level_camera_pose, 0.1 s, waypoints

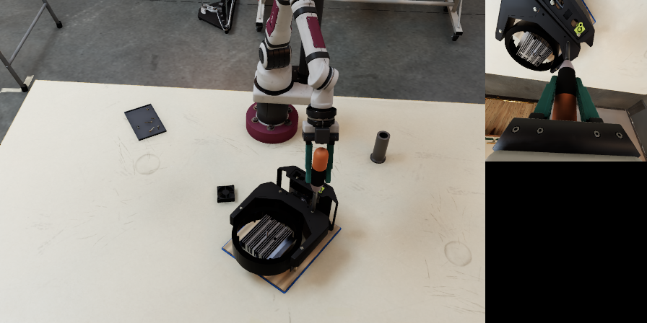R 177 1014 887, 0 89 -46, 100 0 0, 35. Camera 1267, 0 73 68, 100 0 0
R544753472500589454600500500035

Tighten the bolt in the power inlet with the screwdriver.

R545750472500589454600500500025
